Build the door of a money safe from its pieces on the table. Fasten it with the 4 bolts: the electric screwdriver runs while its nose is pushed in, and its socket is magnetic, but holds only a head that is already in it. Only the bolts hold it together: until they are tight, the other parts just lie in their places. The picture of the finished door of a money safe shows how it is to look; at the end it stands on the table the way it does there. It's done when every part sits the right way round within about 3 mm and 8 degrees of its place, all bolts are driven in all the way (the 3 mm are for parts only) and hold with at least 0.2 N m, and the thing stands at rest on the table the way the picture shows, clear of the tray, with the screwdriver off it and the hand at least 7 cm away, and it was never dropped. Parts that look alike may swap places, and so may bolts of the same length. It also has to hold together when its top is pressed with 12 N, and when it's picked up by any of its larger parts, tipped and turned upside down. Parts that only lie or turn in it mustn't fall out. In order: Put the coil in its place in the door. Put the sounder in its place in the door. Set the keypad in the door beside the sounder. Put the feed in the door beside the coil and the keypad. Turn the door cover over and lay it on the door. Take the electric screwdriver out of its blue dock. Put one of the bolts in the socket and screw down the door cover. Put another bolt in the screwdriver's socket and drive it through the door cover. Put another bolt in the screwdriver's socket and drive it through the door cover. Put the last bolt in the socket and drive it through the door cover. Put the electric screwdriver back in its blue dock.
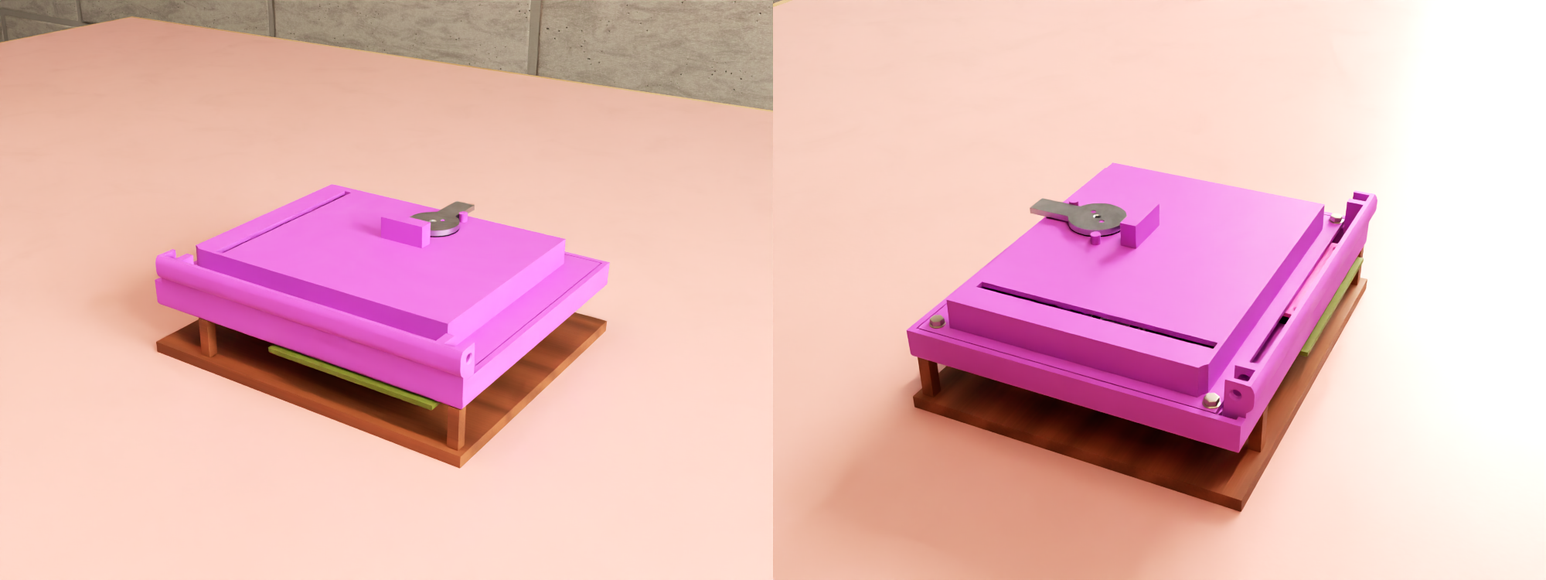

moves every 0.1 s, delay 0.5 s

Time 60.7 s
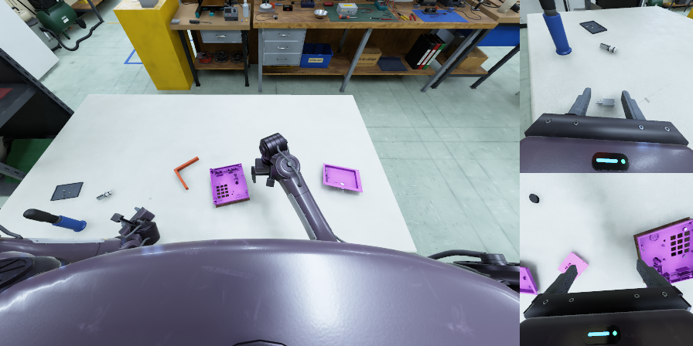C559 R509655330500600499400500500110e548620251 L363677302426552543552502585050e373570254 E500560

L500499497473522492495
L501499497473525492500
L502499497474527491495
L501499497477527490500
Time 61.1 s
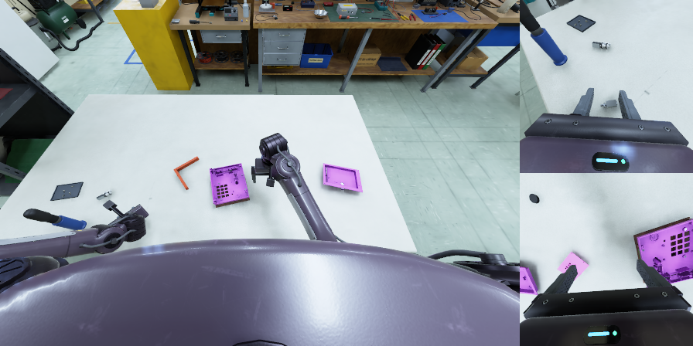C559 R509655331500600499400500500110e548620252 L363673302439569538570525567040e369557245 E500560

L501498498480527489496
L501498498482529487500
L502497498483529486500
L503497498486526487500
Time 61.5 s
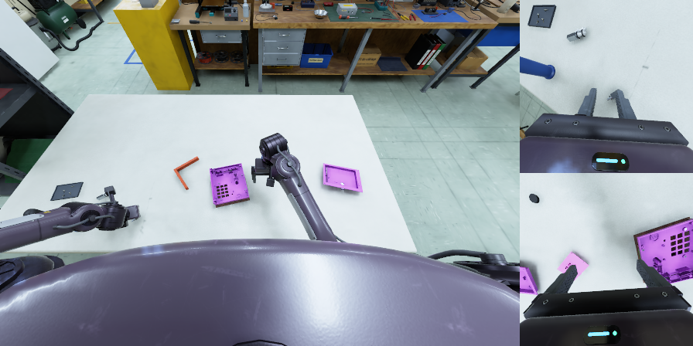C559 R509655331500600499400500500110e548620252 L363673302460588525591534524030e368550241 E500560

L503497498490522489500
L502498498494516492500
L501498499496509495500
L501498499498504498500
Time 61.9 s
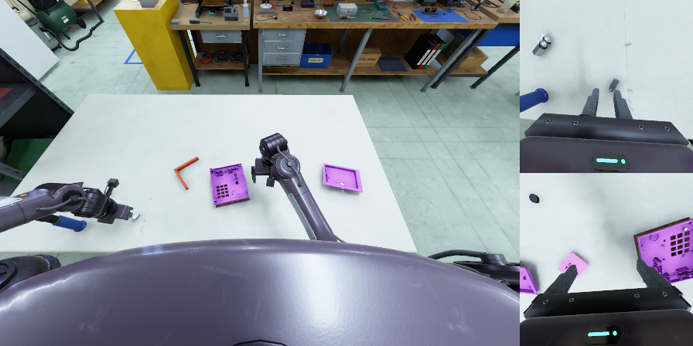C559 R509655331500600499400500500110e548620252 L363672301486599510595516475026e368550241 E500560

hold
hold
hold
hold
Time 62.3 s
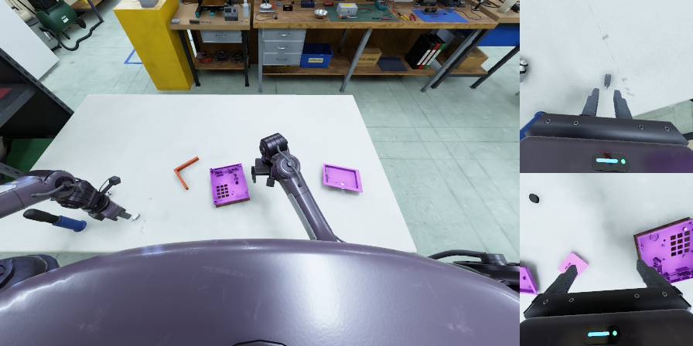C560 R509655330500600499400500500110e549620251 L364671301500600501587500451026e369552245 E500560

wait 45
L501502500
L502505501500499500500
L504510503500497500500
L505515505500496500500
L503517503
L502517501500499500500
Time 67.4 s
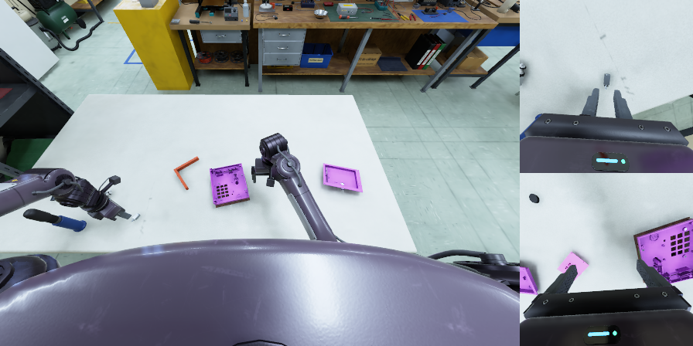C559 R509655330500600499400500500110e548620251 L364671301501600500587500450026e369553245 E500560

L502514500
L501511499
L501507498
L501504499
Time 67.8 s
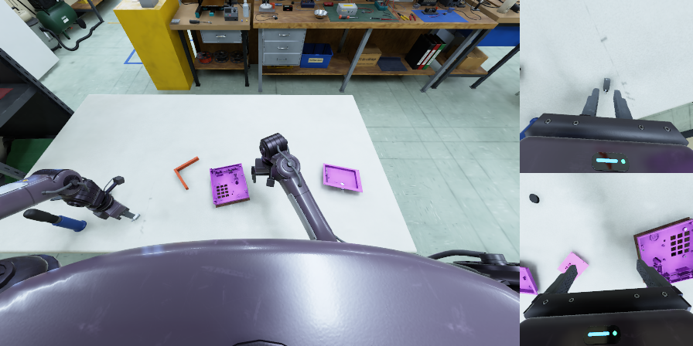C559 R509655330500600499400500500110e548620251 L365677303501600500589499454026e370556249 E500560

L501502500
hold
hold
L500499499500500501474
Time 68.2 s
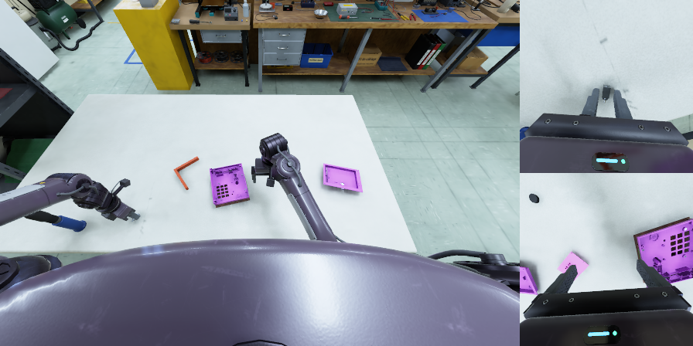C560 R509655330500600499400500500110e548620251 L365683303501600500589499454026e371559252 E500560

hold
hold
hold
hold
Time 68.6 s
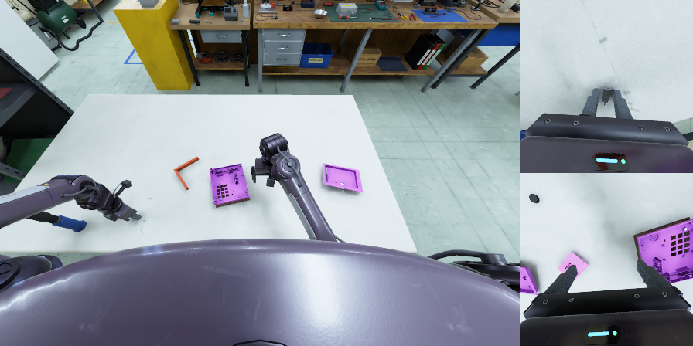C560 R509655330500600499400500500110e548620251 L365685303501600500589499454026e371560252 E500560

hold
L501499499
hold
hold
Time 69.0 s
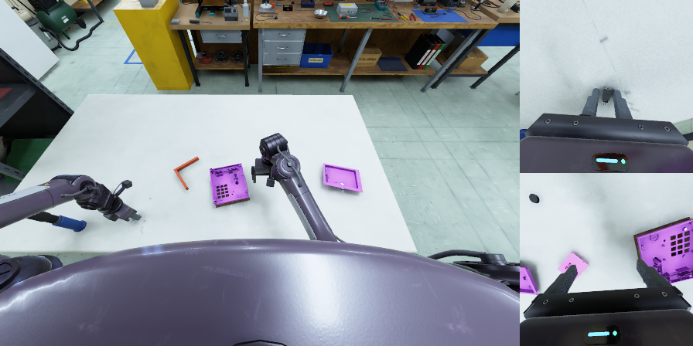C560 R509655330500600499400500500110e548620251 L365685303500600500589500454023e371560252 E500560

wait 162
L501498499
L501496499
L501492499
L501488499
L502482499
L503476500500499500500
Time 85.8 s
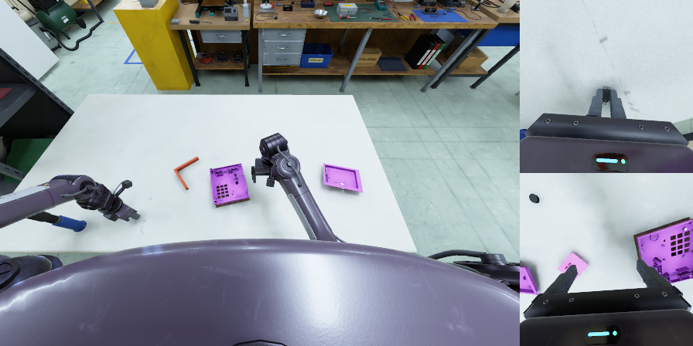C560 R509655330500600499400500500110e548620251 L365685303500600500589500454013e371560252 E500560

L510475502500498500500
L519479506500496500500
L528485509500494500500
L535491512500493500500
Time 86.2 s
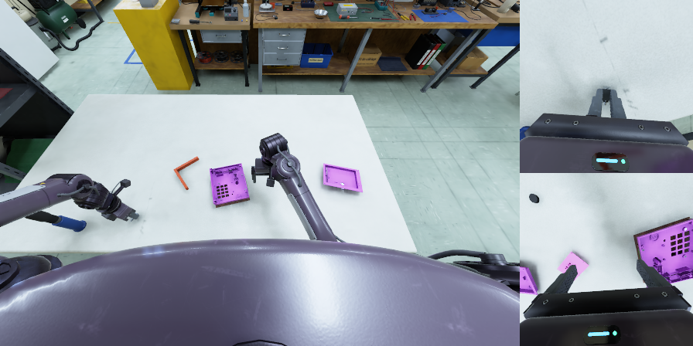C560 R509655330500600499400500500110e549620251 L365681303500600500589500454013e370557250 E500560

L541495515500492500500
L545496515500491500500
L548496516500490500500
L548496516500490500500
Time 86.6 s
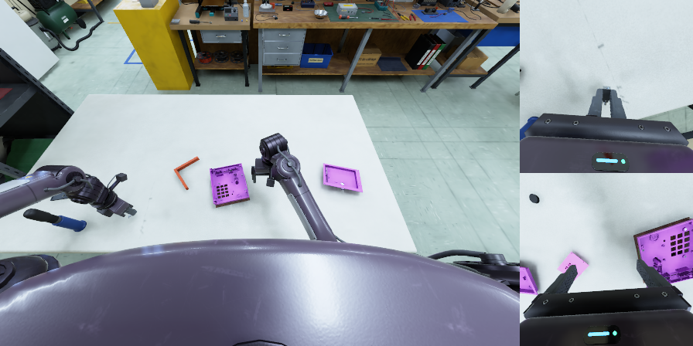C559 R509655330500600499400500500110e548620251 L371672305500600500591500458013e369554248 E500560

L547496517500491500500
L544497516500492500500e511512527
L544497516500491500500
L546496516500491500500
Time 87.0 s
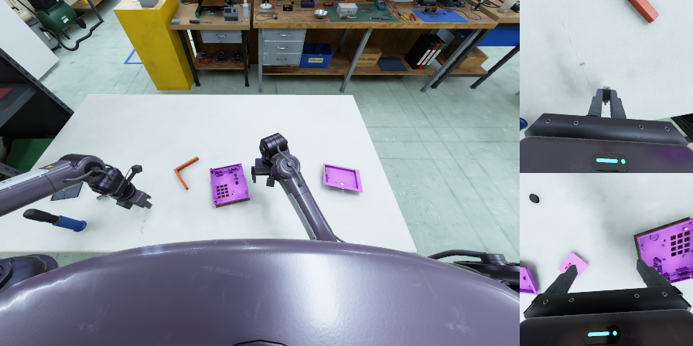C560 R509655330500600499400500500110e548620251 L389669311500600500595500470013e371559254 E500560

L546496515500491500500
L544497515501491500500
L544497514501491500500
L545496514500491500500
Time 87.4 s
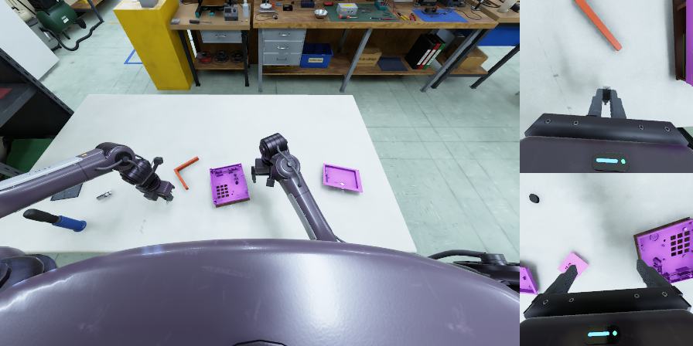C560 R509654330500600499400500500110e548620251 L409668319500600500599500484013e375564265 E500560

L546496516500490500500
L548496516500490500500e532508531
L544496515500492500500e531500531
L538496512500493500500e528497527
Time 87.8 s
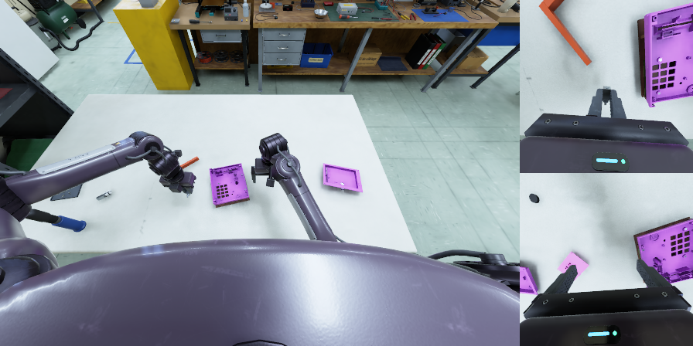C560 R509654330500600499400500500110e548620251 L428667326500600500600500498013e384571277 E500560

L528497509501494500500e522496520
L518498506501496500500
L510499503
L504499500
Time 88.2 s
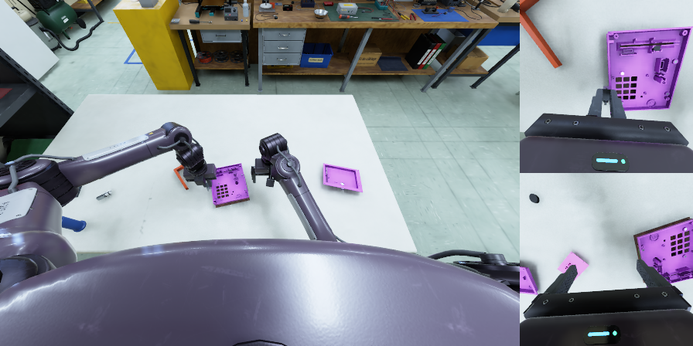C560 R509655330500600499400500500110e548620251 L449666333501600500599499513013e397574290 E500560

L501499499500500500500
hold
L501499499
hold
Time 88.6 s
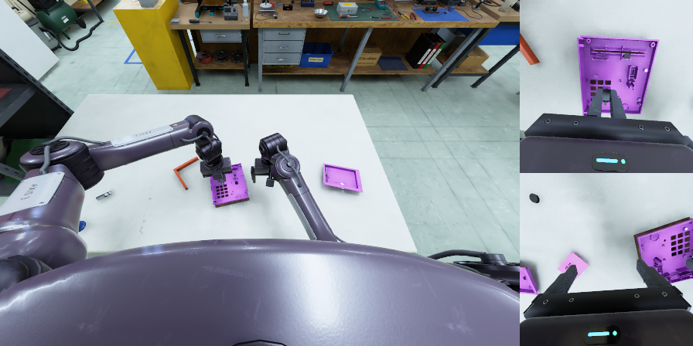C560 R508654330500600499400500500110e548620251 L458665337500600501598500520013e402572295 E500560

hold
hold
B501499500
B507492500
B517482500
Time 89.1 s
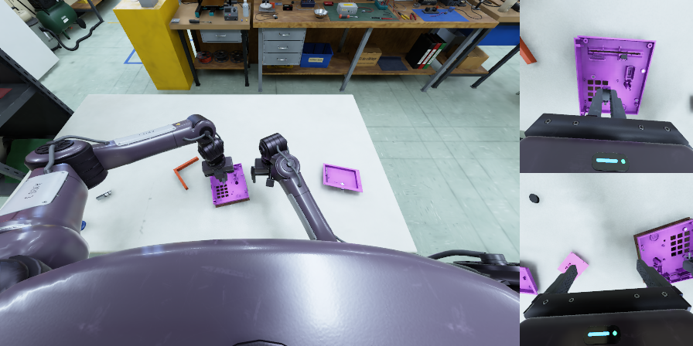C560 R508654330500600499400500500110e548620251 L460665337500600501598499520013e403573296 E500560

B524474500
B523475500
B515484500
hold
hold
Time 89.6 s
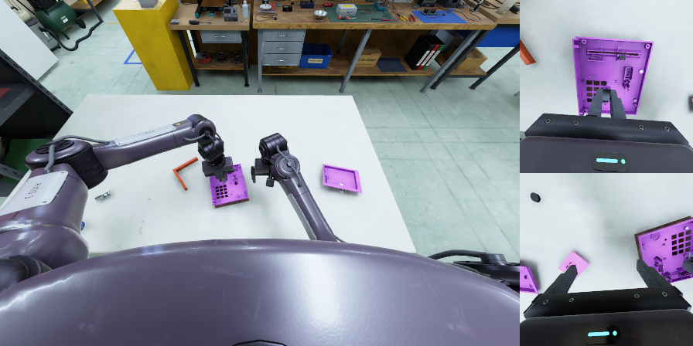C559 R509654331501600500400501500110e550620253 L461665338501600501598499520013e406573298 E500560

hold
hold
hold
hold
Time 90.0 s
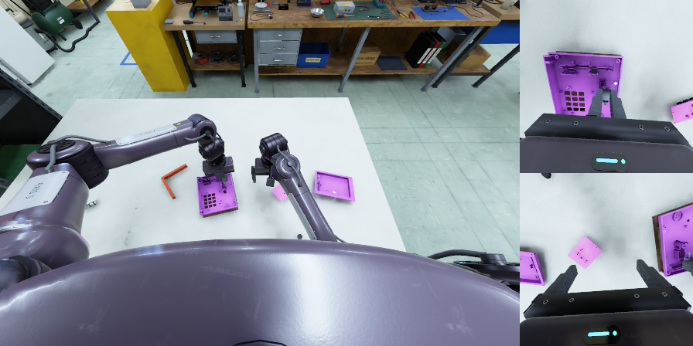C560 R507655329500600499400500500110e545620248 L458665336500600500598500520013e400572293 E500560

hold
hold
hold
hold
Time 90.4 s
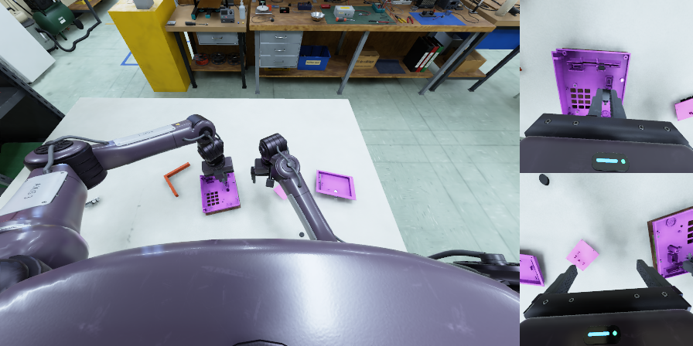C559 R509654331501600499400501500110e549620252 L460665338501600501598499520013e404573296 E500560

hold
hold
hold
hold
